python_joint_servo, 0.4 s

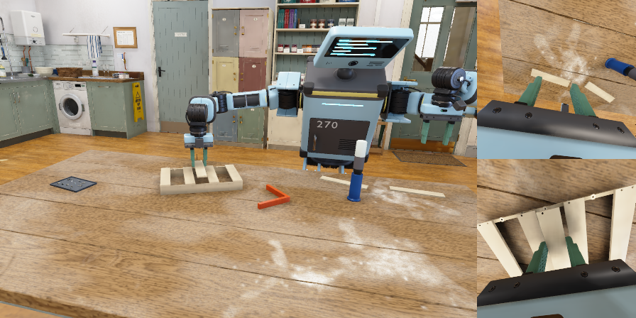R joints 91 77 -58 88 84 -91 -17, 476 -555 75, 0 0 -100, -43 90 0, 36. L joints 123 58 -70 114 101 -110 58, 451 292 232, -1 0 -100, 0 -100 0, 56. Torso joints 343. Base. Camera 1631 -119 491, -93 -22 -31, -23 97 2
right.servo_j([1.591, 1.347, -1.021, 1.528, 1.460, -1.597, -0.303])
right.gripper.move(0.036)
left.servo_j([2.155, 1.015, -1.214, 1.991, 1.754, -1.917, 1.019])
left.gripper.move(0.056)
torso.move(0.343)
base.move(0.000, 0.000, 0.000)

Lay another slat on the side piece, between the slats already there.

right.servo_j([1.547, 1.353, -1.033, 1.529, 1.457, -1.540, -0.306])
right.gripper.move(0.026)
